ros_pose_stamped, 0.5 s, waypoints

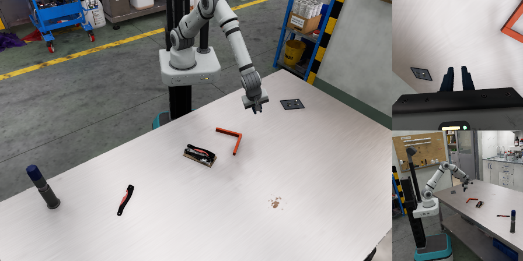R 552 300 117, -19 35 -92, -4 -94 -35, 15. Base. Camera 1509 -167 979, -70 13 -70, 16 99 2
pose: {position: {x: 0.5519, y: 0.3001, z: 0.1172}, orientation: {x: -0.979, y: 0.004, z: 0.096, w: 0.178}}
gripper: {position: 0.0155}
base: {forward: 0.0000, left: 0.0000, turn_left: 0.000}

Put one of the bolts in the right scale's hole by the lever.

pose: {position: {x: 0.4600, y: 0.4643, z: 0.1051}, orientation: {x: -0.908, y: 0.266, z: 0.250, w: 0.204}}
